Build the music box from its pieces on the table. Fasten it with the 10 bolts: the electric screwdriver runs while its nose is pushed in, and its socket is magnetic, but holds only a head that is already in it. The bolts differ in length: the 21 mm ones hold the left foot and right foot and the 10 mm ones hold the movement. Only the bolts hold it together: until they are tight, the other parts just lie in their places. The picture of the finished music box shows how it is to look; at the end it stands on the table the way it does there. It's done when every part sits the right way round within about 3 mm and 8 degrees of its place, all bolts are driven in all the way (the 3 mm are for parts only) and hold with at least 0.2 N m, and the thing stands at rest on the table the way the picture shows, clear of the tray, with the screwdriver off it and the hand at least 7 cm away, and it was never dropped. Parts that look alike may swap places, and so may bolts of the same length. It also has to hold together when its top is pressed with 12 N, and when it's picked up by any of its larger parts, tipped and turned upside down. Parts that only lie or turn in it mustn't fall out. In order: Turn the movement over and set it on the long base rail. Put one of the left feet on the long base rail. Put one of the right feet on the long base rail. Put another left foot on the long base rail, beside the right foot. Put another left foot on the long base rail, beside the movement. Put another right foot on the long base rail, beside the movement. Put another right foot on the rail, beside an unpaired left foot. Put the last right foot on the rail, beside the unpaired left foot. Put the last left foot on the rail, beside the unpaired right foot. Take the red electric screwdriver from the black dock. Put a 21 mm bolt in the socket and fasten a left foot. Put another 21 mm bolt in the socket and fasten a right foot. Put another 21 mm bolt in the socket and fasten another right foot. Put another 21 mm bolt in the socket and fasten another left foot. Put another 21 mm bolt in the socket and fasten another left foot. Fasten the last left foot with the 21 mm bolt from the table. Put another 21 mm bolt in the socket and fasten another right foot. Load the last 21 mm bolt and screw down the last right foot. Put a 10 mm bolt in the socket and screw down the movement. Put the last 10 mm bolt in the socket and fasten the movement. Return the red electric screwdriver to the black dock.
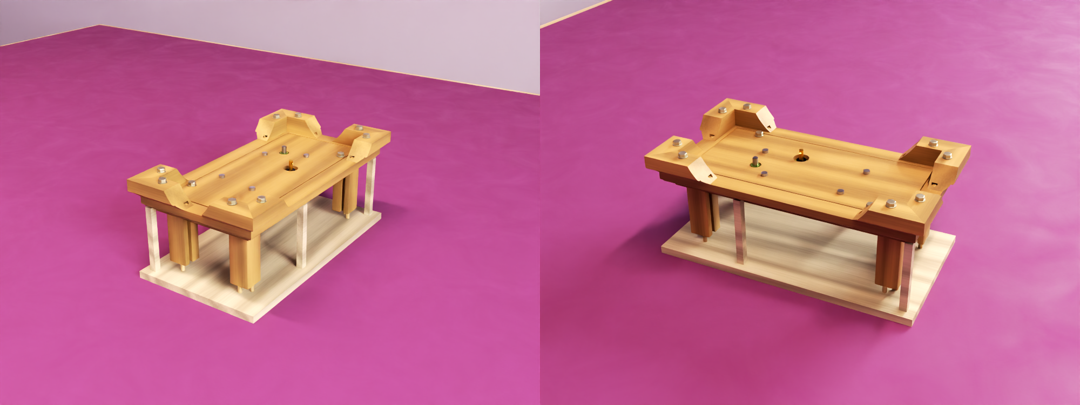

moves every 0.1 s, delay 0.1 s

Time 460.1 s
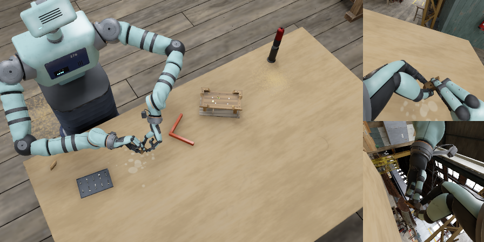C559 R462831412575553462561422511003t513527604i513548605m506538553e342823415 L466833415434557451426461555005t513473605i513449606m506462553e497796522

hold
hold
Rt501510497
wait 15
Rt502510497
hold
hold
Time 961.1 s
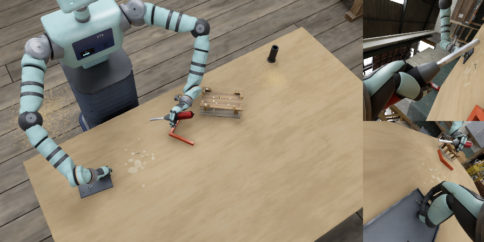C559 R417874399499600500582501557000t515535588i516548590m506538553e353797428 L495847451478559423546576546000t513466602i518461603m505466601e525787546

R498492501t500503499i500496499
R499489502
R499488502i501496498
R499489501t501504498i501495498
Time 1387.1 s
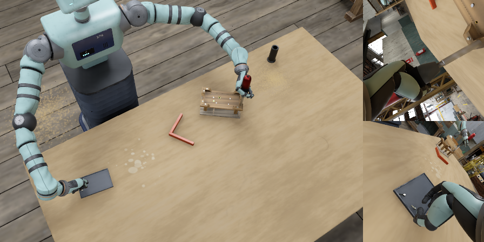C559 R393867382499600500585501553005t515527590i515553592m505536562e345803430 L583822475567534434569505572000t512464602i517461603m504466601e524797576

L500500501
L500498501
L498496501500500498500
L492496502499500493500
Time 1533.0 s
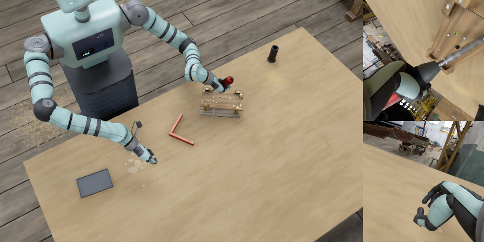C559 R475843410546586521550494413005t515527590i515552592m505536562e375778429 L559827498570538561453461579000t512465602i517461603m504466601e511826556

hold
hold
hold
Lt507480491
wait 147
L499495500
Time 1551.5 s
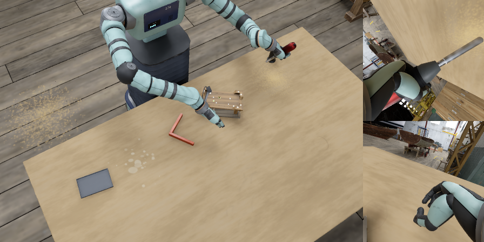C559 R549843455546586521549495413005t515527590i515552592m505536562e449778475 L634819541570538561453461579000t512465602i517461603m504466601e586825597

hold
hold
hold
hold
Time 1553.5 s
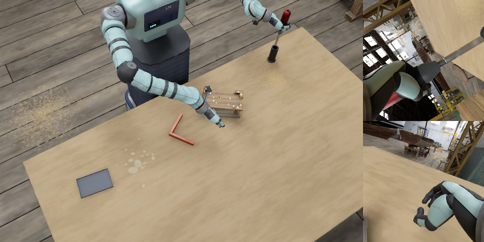C559 R549843455546586521549495413005t515527590i515552592m505536562e449779475 L641812577591532527469505595000t512465602i517461603m504466601e578812657

hold
hold
hold
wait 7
L499502501
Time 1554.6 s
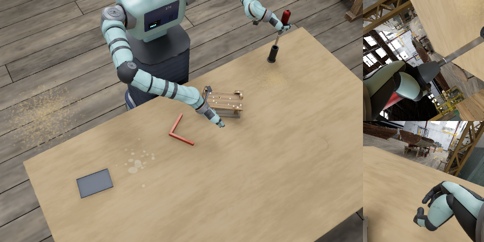C559 R549843455546586521549495413005t515527590i515552592m505536562e449778475 L641812577591532528469505595000t512465602i517461603m504466601e578812657

L500508502
L499514502500500499500
L498518502
L499522501
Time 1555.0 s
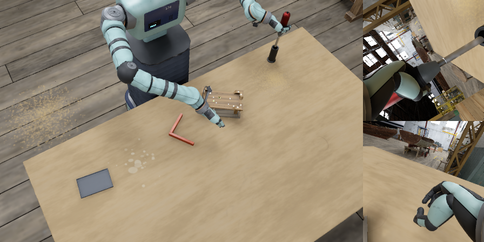C559 R549843455546586521549495413005t515527590i515552592m505536562e449778475 L641816577591532528469506595000t512465602i517461603m504466601e576814657

L499524500
L498526500e493511498
L497526501
L498522502
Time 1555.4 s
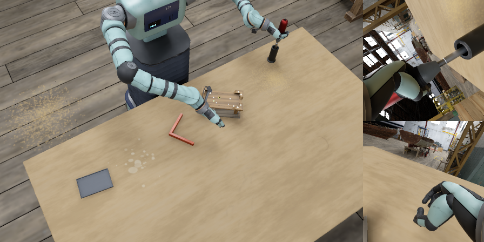C559 R549843455546586521549495413005t515527590i515552592m505536562e449778475 L641828577591531528469506595000t512465602i517461603m504466601e572819657

L498518501
L498510500
L498502500
hold
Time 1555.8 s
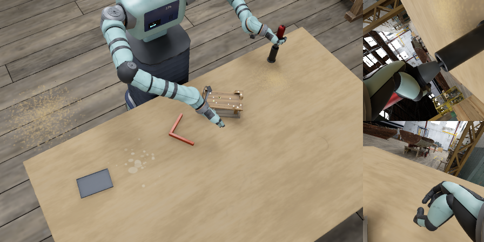C559 R549843455546586521549495413005t515527590i515552592m505536562e449778475 L641837578591531528469506595000t512465602i517461603m504466601e569823657

hold
hold
L498498500
L498499500
L499500500
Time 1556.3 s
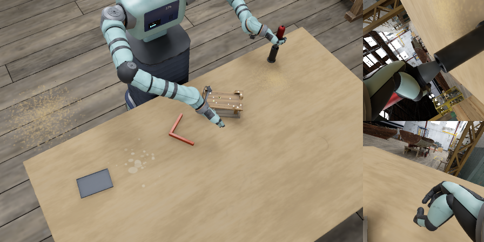C559 R549843455546586521549495413005t515527590i515552592m505536562e449778475 L641838577591531528469506595000t512465602i517461603m504466601e569823657

L499500499
L498500499
L498500500
L498501501
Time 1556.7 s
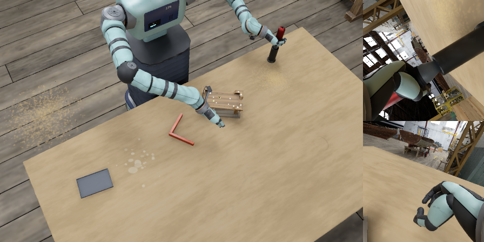C559 R549843455546586521549495413005t515527590i515552592m505536562e449778475 L641839577591531528469506595000t512465602i517461603m504466601e569824656

L498501501
L498500500e502500498
L499500500
L499501500
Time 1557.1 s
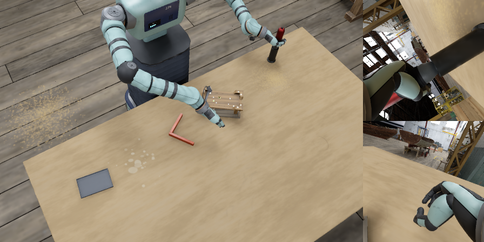C559 R549843455546586521549495413005t515527590i515552592m505536562e449778475 L641840577591531528469506595000t512465602i517461603m504466601e569824656

L498501500
L498501500
L499497500
hold
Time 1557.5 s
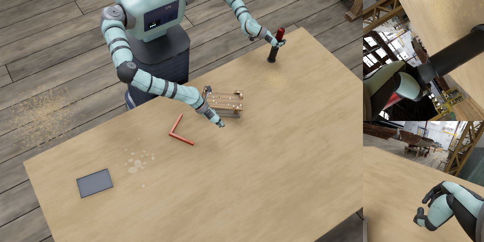C559 R549843455546586521549494413005t515527590i515552592m505536562e449778475 L641841577591532527469506595000t512465602i517461603m504466601e569824656

hold
hold
hold
hold
L499498500t504486494i498515491m500501499
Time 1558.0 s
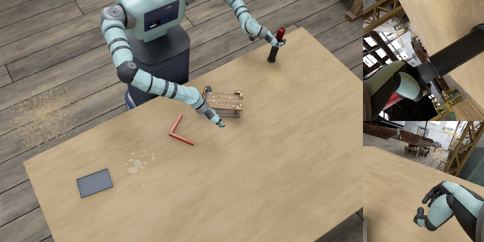C559 R549843455546586521549495413005t515527590i515552592m505536562e449778475 L641841577591531527469506595000t512465602i517461603m504466601e569824656

Lt501497499i500504498m500501500
Lt500501500i500499500m500499500
Lt500501500i500499500m500498500
Lt500502500i499499500m499497500
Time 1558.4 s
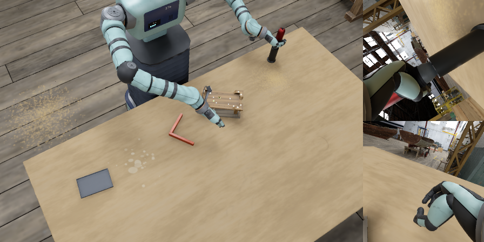C559 R549843455546586521549495413005t515527590i515552592m505536562e449778475 L641841577591531527469506595000t513466602i518459604m504466601e569824656

Lt499503500i500499499m499497500
Lt499509501i500492500m498489502
Lt499519502i500482501m498479504
Lt500525502i500478502m499476504
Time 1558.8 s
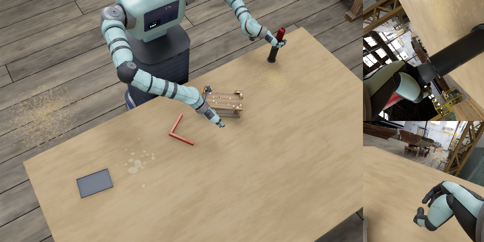C559 R549843455546586521549495413005t515527590i515552592m505536562e449778475 L641841577591532527469506595000t513470602i518456603m503461601e569824656

Lt500522501i500479501m501477502
Lt501518501i500482501m502480502
Lt500516500i500483500m502480500
Lt500515499i500484500m501480500
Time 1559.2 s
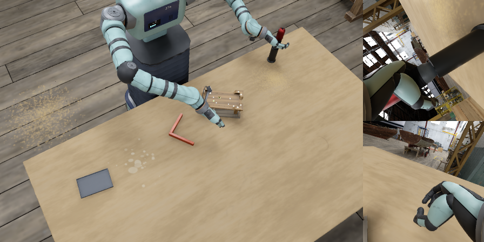C559 R549843455546586521549495413005t515527590i515552592m505536562e449778475 L641841577591532528469506595052t512496604i518429605m502432605e569824656

Lt500509499
Lt500503499i500495499
hold
L497497500t500499500
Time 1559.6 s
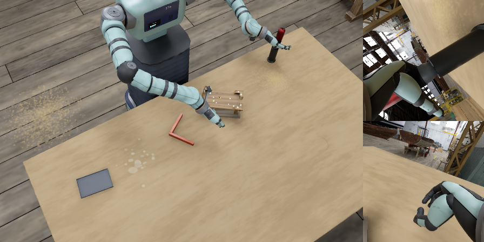C559 R549843455546586521549495413005t515527590i515552592m505536562e449778475 L641841577591532528469506595081t512510604i518414605m503413605e569824656

L492496499
L486494496
L481491494
L476490493
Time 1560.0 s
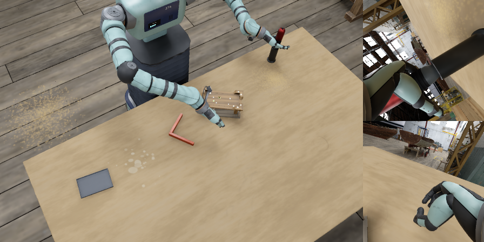C559 R549843455546586521549495413005t515527590i515552592m505536562e449778475 L638840576591532528469506595081t513509603i518416606m503413605e568825656

L469489491
L466488491
L472489492
L481492494e497508492
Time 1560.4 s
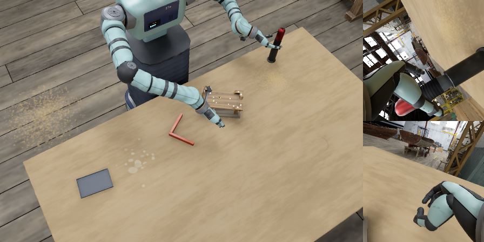C559 R549843455546586521549495413005t515527590i515552592m505536562e449778475 L626836572591532527469506595081t513509604i518416606m503413605e564831654

L490495497
hold
hold
hold
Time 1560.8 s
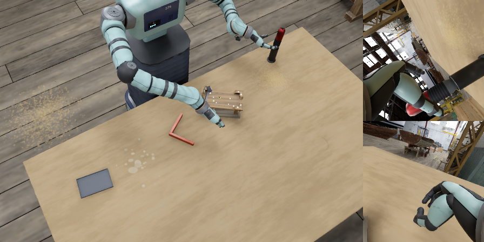C559 R549843455546586521549495413005t515527590i515552592m505536562e449778475 L621834571591532528469506595081t513509603i518416606m503413605e563833652

R498497500
R494491497
R489484495
R487481494
R488482494
